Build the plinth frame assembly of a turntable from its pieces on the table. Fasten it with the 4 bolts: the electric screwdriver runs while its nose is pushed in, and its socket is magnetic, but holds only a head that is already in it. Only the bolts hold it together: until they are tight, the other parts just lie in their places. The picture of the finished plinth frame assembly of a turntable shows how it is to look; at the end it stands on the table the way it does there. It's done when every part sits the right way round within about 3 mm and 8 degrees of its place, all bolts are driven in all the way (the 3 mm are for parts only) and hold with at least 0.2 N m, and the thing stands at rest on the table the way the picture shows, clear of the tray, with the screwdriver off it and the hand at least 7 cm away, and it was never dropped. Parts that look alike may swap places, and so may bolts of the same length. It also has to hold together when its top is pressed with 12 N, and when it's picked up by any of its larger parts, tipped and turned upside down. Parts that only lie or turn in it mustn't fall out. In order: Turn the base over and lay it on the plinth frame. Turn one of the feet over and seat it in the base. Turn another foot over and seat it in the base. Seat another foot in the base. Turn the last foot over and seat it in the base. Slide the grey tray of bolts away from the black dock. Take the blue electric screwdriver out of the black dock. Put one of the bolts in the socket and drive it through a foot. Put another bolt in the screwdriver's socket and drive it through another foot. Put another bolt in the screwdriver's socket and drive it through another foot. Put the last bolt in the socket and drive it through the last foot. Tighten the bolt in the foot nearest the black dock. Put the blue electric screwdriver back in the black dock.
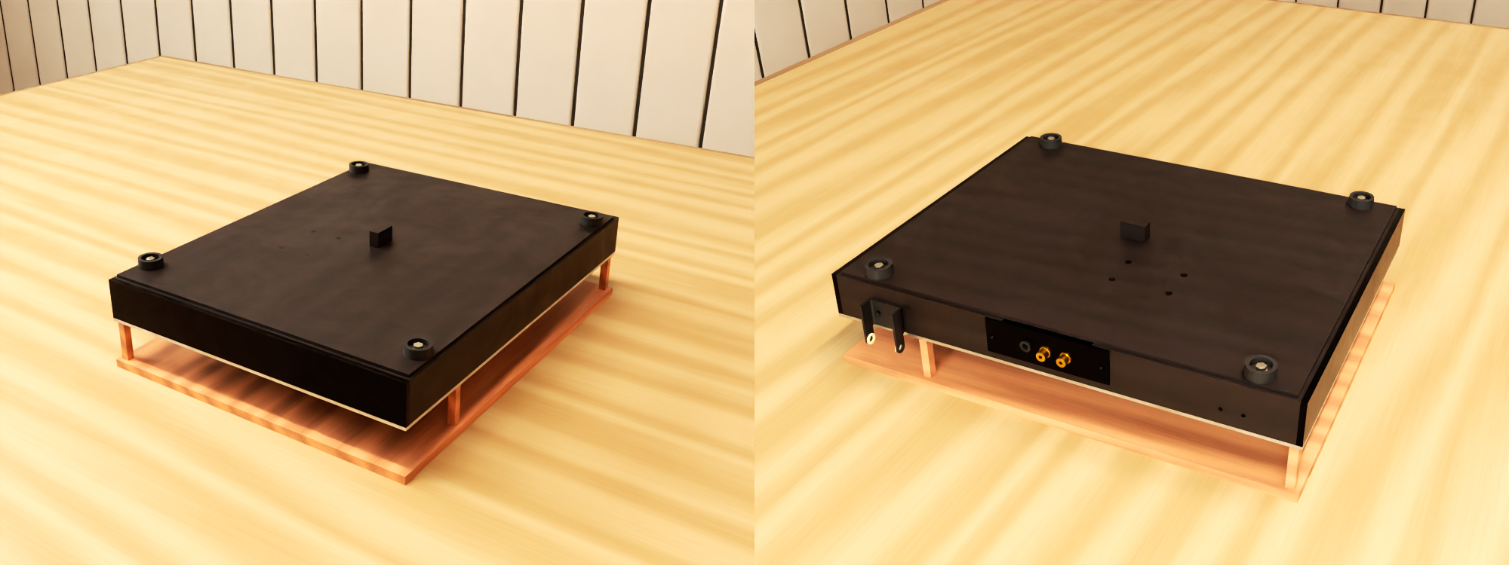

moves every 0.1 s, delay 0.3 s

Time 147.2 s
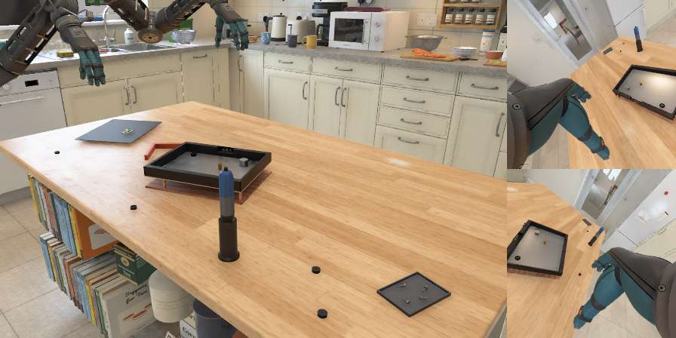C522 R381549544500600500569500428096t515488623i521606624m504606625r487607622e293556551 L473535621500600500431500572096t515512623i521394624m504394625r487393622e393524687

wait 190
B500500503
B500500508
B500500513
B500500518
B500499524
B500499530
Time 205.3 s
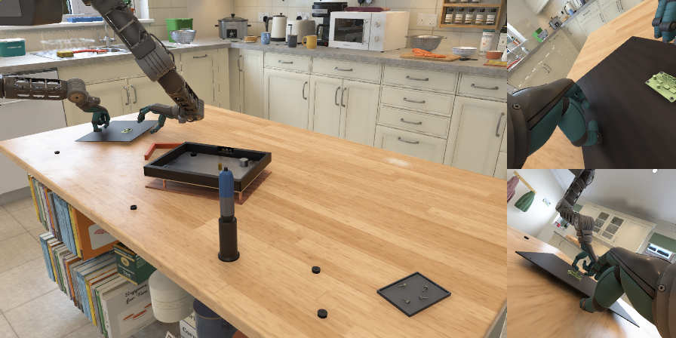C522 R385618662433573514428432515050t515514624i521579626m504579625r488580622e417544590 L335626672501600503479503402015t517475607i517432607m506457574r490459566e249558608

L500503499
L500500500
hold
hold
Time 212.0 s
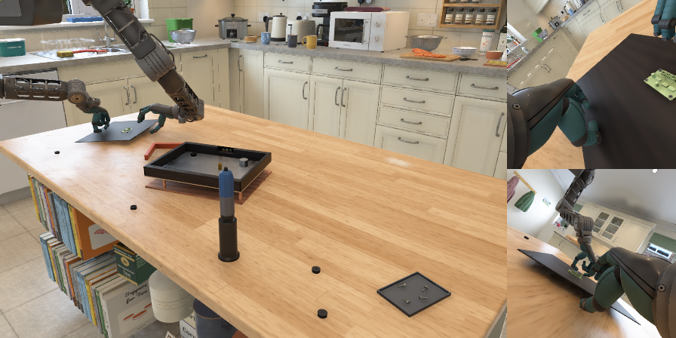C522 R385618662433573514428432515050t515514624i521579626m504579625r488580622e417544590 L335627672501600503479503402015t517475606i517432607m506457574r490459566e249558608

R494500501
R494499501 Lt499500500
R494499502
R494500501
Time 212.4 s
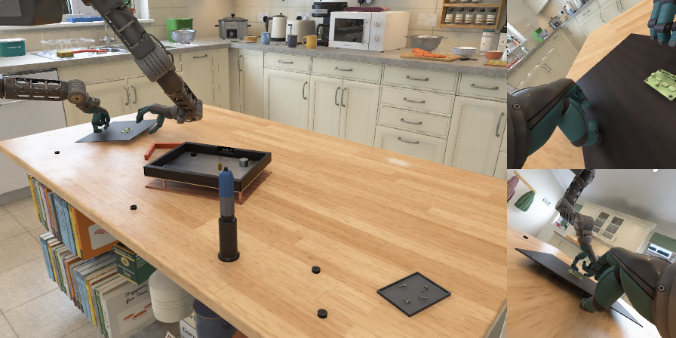C522 R383618662434573514428432515050t515514624i521579626m504579625r488580622e416544590 L335627672501600503479503402015t517475606i517432607m506457574r490459566e249558608

R494500501 Lt501500500
R494500501
R494500502
R495500502
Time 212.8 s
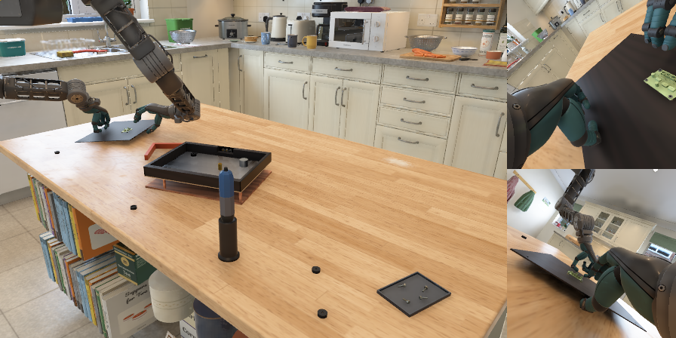C522 R381618663433573514428432515050t515514624i521579626m504579625r488580622e415545589 L335627672501600503479503402015t516474606i517432607m506457574r490459566e249558608

R495500502
R495501501
R495501501
R496500501 Lt500501500
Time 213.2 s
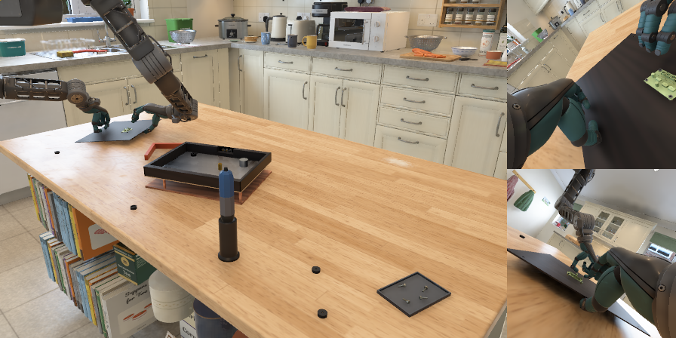C522 R378618663433573514428432515050t515514624i521579626m504579625r488580622e415545589 L335627672501600503479503402015t517474606i517432607m506457574r490459566e249558608

Rt500501500
hold
Rt500502500
hold
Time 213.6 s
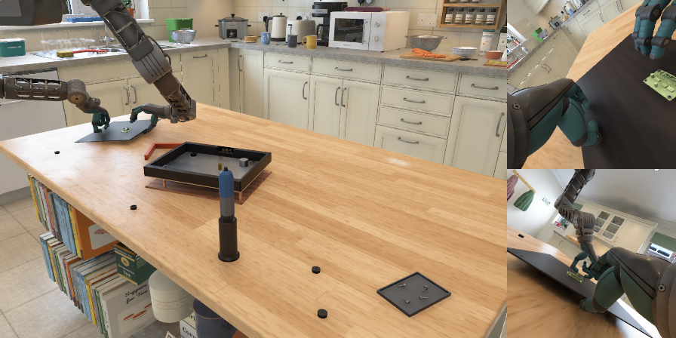C522 R376618664433573514428432515051t515513624i521579626m504579625r488580622e414546589 L335627672501600503479503402015t517474606i517432607m506457574r490459566e249558608

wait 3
Rt500502501 Lt499500501
hold
hold
R499500500t500503500
hold
Rt500503499
Lt501500500
hold
hold
Rt500501500
hold
hold
L500500500
Rt500501500 L500498500
L500496500
Ri500495500m500495500r500495500 L500493500
R501500500t500504500i500498500m500499500r500494500 L497486501
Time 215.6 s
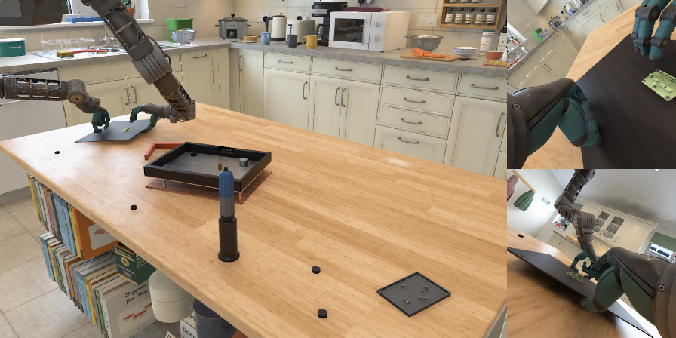C522 R376618664433573514428432515049t515515624i521579626m504579625r488580622e414546589 L335627672501600503479503402015t517475606i517432607m506457574r490459566e249558608

R502499500t501509499i500496499m500499500 L493479502
R503498500t501513498i500495499m500499499 L488472503
R503498499t500508499i500497500m500499500 L483467504
R503498499t500506499i500497500m500499500 L476467506
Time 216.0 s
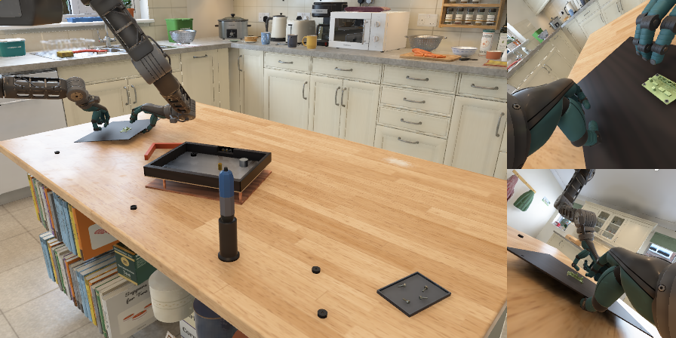C522 R376618664433573514428432515046t515515624i521577626m504576625r488577622e414546589 L335625672501600503479503402015t517475607i517432607m506457574r490459566e248558607

R502498499t500500501i499500500 L469471509
R503498499t500502500i500499500 L461476513e466495504
R503499499t500499500i500501500 L456479515
R503499500t500502499i500499500 L453479515
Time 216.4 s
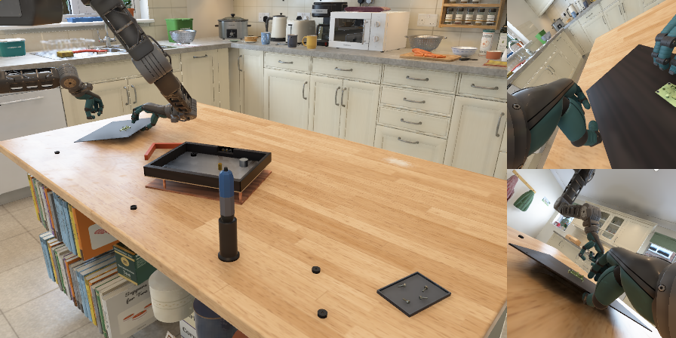C522 R377617664433573514428432515033t515526623i521572625m504576625r488574622e414545589 L328611674501600503479503402015t517475607i517432607m506457574r490459566e241557606

R502499500t500503499m500499500 L453479514
Rt501509498i500493499m500494499r500496500 L452482513e459485503
R500499500r500494500 L452485514
R499498500t500507499i500494499m500494500r500494500 L452485515
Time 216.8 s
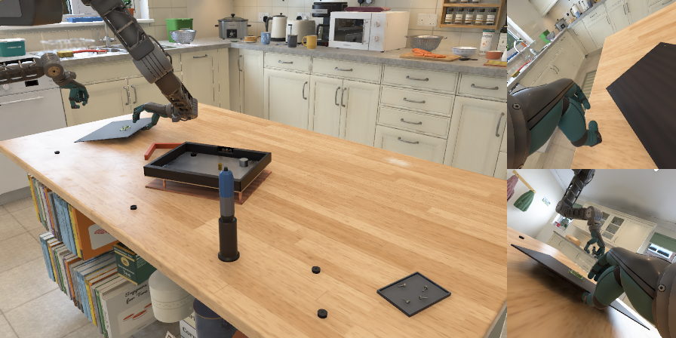C522 R379617663433573514428432515032t516526623i521572625m504576625r488574622e415545588 L311602679501600503479503402015t517475607i517432607m506457574r490459566e226555607

R499497500t500505499i500496499m500496500r500495500 L453483517
R500495500t500504500i500496500m500496500r500496500 L452482517
R499493500t500504500i500497500m500497500r500496500 L451482517e460471505
R499491500t500504500i500497500m500497500r500497500 L450482515
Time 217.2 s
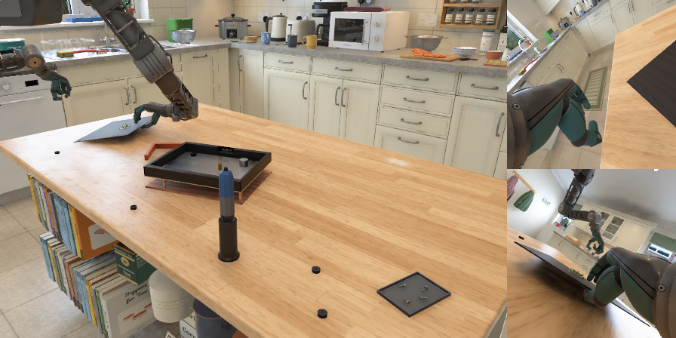C522 R379616663433573514428432515020t516534622i521566624m504570624r488569622e415545588 L294596684501600503479503402015t517475607i517432607m506457574r490459566e210548608

R499490500t500504499i500497500m500497500r500496500 L450481515
R500490500t500504499i500497500m500496500 L451482515
R501492500t500504499i500497500r500497500 L452482515
R501494500t500504499i500496499m500497500r500497500 L455483514
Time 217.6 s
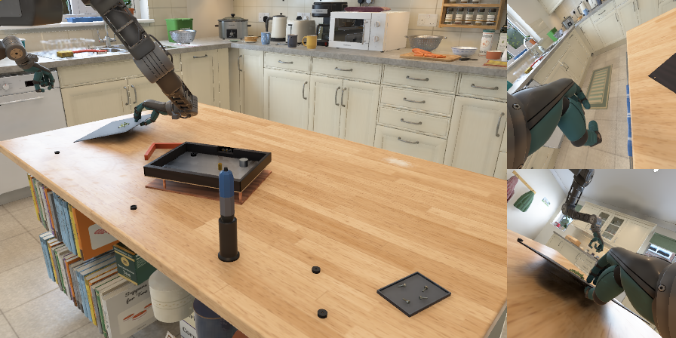C522 R378614663434573514428432515010t516538622i521561624m504565624r488564622e417544586 L272587692501600503479503402015t517475607i517432607m506457574r490459566e194537609

R501496500t500505499i500496499m500497500r500497500 L460484513
R501498500i500496499 L469488511e482466504
R501499500t500505499i500495499r500498500 L479492508
Rt500506498m500498499r500498500 L489496504
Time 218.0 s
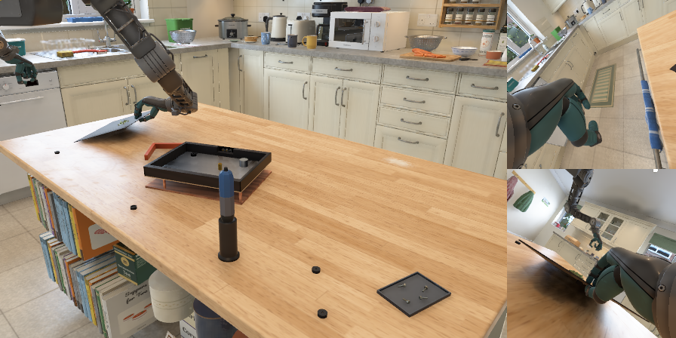C522 R379610663434573514428432515004t516541621i521559624m504561624r488560622e418543584 L252580697501600503479503402015t517475607i517432607m506457574r490459566e180521610

Rr500498500
Rt501507498i499495499m500498500r500498500
Rr500497499
Rt501508497
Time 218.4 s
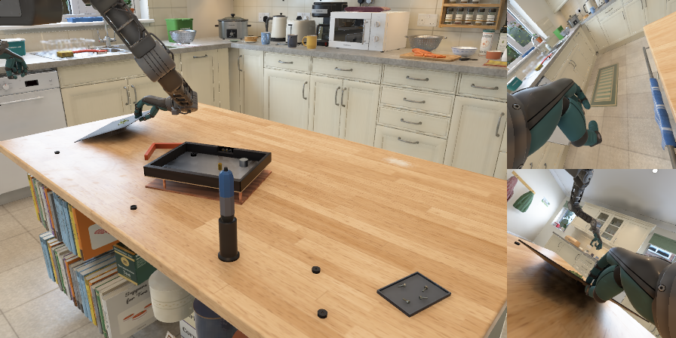C522 R379610663433573514428432515002t516541622i521558624m504559624r488557622e418543584 L243576701501600503479503402015t517475607i517432607m506457574r490459566e175510611

Rt501509497i500494498m500498499
hold
hold
Rt501510497m500498500
hold
hold
Rt501511496i500493498m500497499r500499500
hold
hold
hold
hold
hold
hold
hold
hold
hold
hold
Rt501512495
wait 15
Ri499493497
hold
Rt501513495
hold
hold
Rr500500501
hold
Rr500499500
Rr500498499
hold
hold
Rm500498500
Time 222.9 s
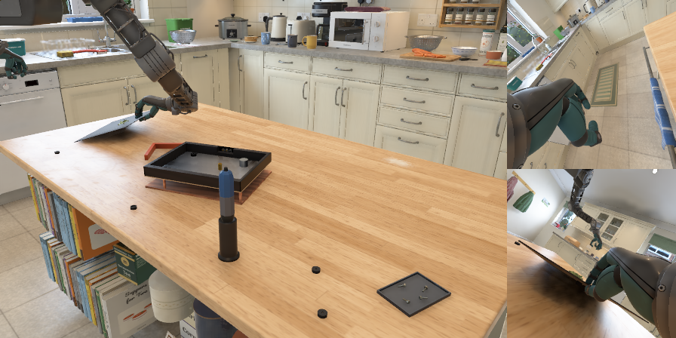C522 R379610663433573514428432515001t516541623i520556625m504557625r487555622e418543584 L243576701501600503479503402015t517475607i517432607m506457574r490459566e175510611

hold
hold
hold
hold
hold
Ri500494498
hold
hold
Ri499493498
hold
hold
hold
Rr501499500
hold
hold
Rr500499500
hold
hold
hold
Rr500498499
hold
hold
Rr500499500
hold
Ri500494498
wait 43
Rr500498499
hold
hold
hold
hold
hold
hold
hold
hold
hold
hold
R500498500
R500493501500500499500
R501487501499500498500
R503480500499500497500e515489489
R503472499499500495500
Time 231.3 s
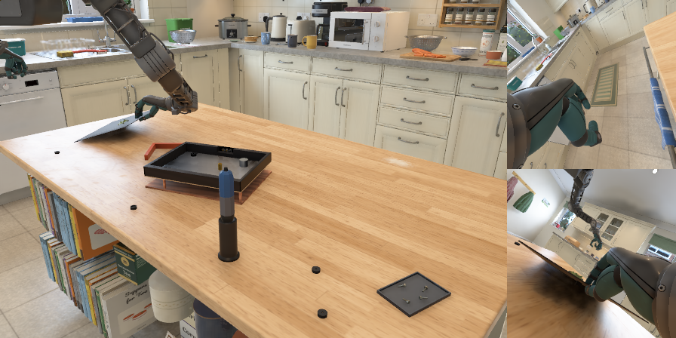C522 R379609663433573514428432515001t516541623i521556625m504557625r487555623e418543584 L243576701501600503479503402015t517475607i517432607m506457574r490459566e175510611

R502465499499500493500
R501461500498500491500
R501461499497500489500
R502464498497500487500t501513495i500492497m501497499e527468491
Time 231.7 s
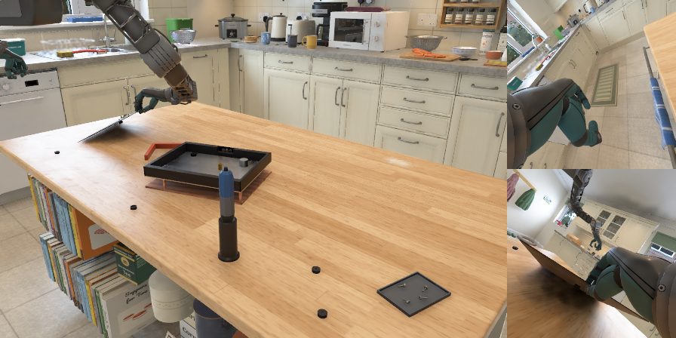C522 R380600663438577513424436515000t516542623i521556625m504557625r487555623e423539580 L243576701501600503479503402015t517475607i517432607m506457574r490459566e175510611

R502468498497500485500t501512495
R502472499497500484500
R501475500497500484500i499492497m500497499
R500479501497500484500
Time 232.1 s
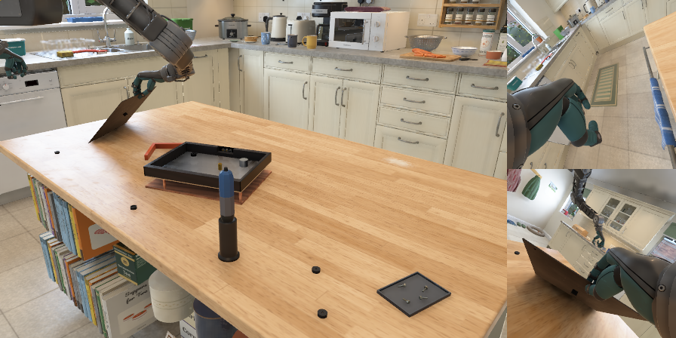C522 R381585662452587510415451517000t516543622i521556625m504557625r487555623e433528574 L243576701501600503479503402015t517475607i517432607m506457574r490459566e175510611

R501483501497500484500
R501486500496500484500
R501488500496500484500
R500490500497500484500
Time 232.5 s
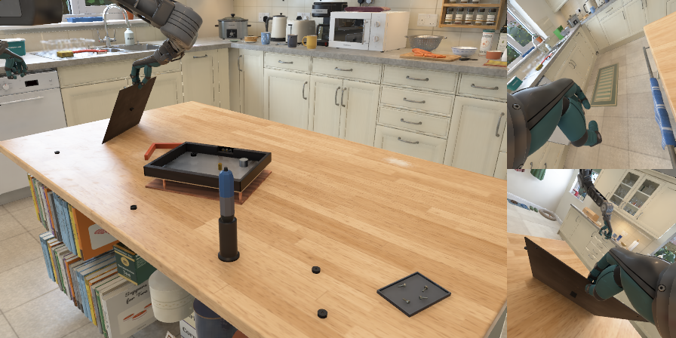C522 R382576662473596506406472519000t516543622i521556625m504556625r487555623e442516575 L243576701501600503479503402015t517475607i517432607m506457574r490459566e175510611

R499492500497500484500
R495494501497500484500
R487497503496500484500
R478500505496500483500
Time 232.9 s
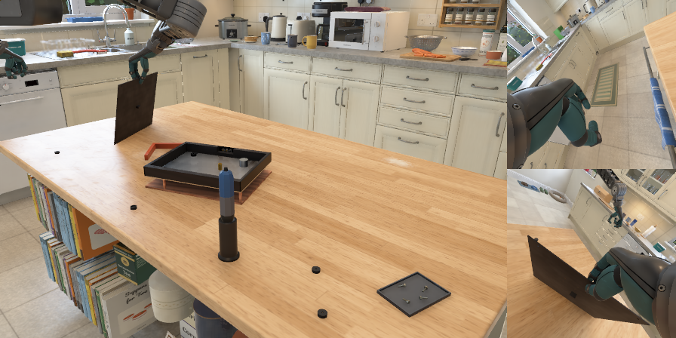C522 R383572662495600501402495520000t516543622i521556625m504556625r487555622e445510580 L243576701501600503479503402015t517475607i517432607m506457574r490459566e175510611

R470503506497500483500t502511495m500499499r501496499
R465506506497500484500
R462510506497500484500r500497499
R461514507496500484500r500498499
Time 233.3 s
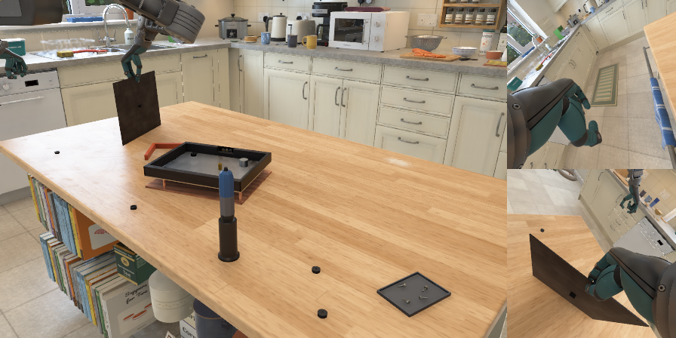C522 R378571664519598496404519520000t516543622i521556625m504556625r487554622e443515588 L243576701501600503479503402015t517475607i517432607m506457574r490459566e175510611

R461516507496500485500
R462519506497499486500
R464522506498499487500
R466524506498500488500t501511496
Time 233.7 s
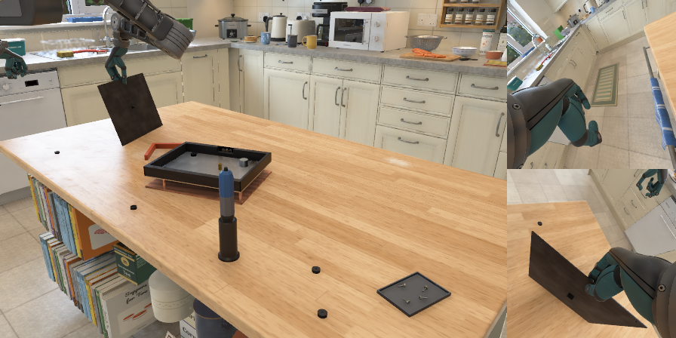C522 R365574666537592492410538519000t516543622i521556625m504556625r487553622e431528604 L243576701501600503479503402015t517475607i517432607m506457574r490459566e175510611

R467526505498500489500
R469527504498500490500
R472528504498500491500
R477528505499500492500
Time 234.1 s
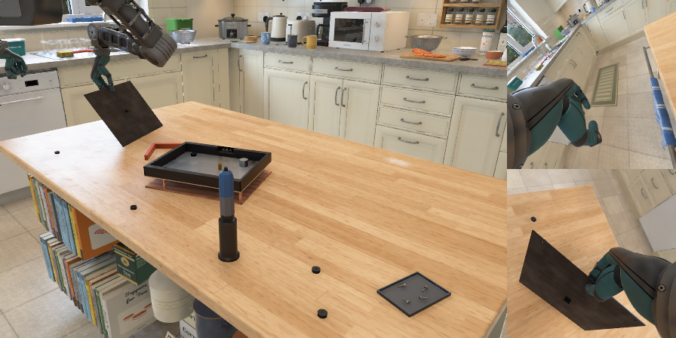C522 R350583669556582488420557517000t516543622i521556625m504556625r487554622e414536617 L243576701501600503479503402015t517475607i517432607m506457574r490459566e175510611

R480528504499500494500
R483526504500500495500
R485523503500499496500
R488521503500499496500
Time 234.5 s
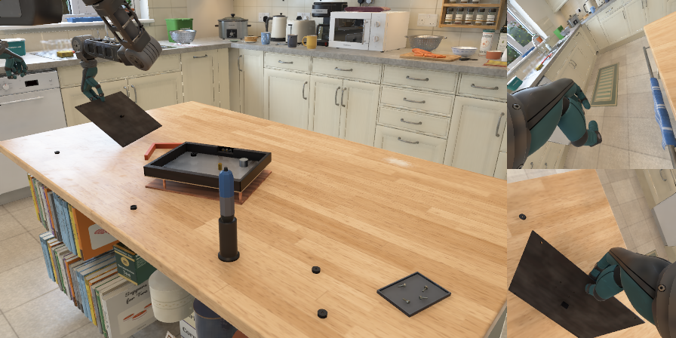C522 R339594671566574486428567515000t516544622i521556625m504556625r487555623e399540625 L243576701501600503479503402015t517475607i517432607m506457574r490459566e175510611

R491521503500500497500
R492522503500500497500r501495498
R494522502500500497500m500498499
R495520501500500497500
